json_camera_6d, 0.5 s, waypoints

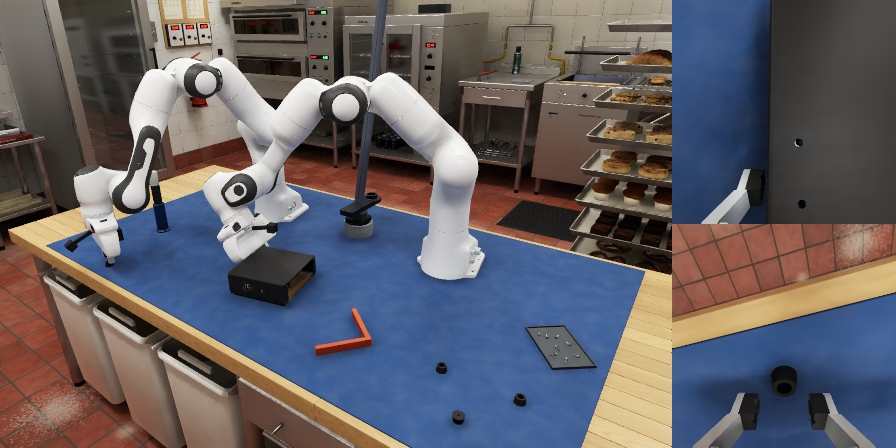R -713 100 1515, 3 91 41, -61 -31 73, 38. L -220 103 1474, 53 84 12, -41 38 -83, 30. Camera 717, -3 -91 -40
{"right": {"position": [-0.713, 0.100, 1.515], "rotation": [-0.789, 0.270, -0.551, -0.613, -0.309, 0.727], "gripper": 0.038}, "left": {"position": [-0.220, 0.103, 1.474], "rotation": [0.740, -0.395, -0.544, -0.408, 0.380, -0.830], "gripper": 0.030}}

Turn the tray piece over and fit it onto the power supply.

{"right": {"position": [-0.713, 0.100, 1.515], "rotation": [-0.790, 0.270, -0.551, -0.613, -0.309, 0.727], "gripper": 0.038}, "left": {"position": [-0.220, 0.105, 1.474], "rotation": [0.743, -0.392, -0.542, -0.407, 0.378, -0.832], "gripper": 0.024}}
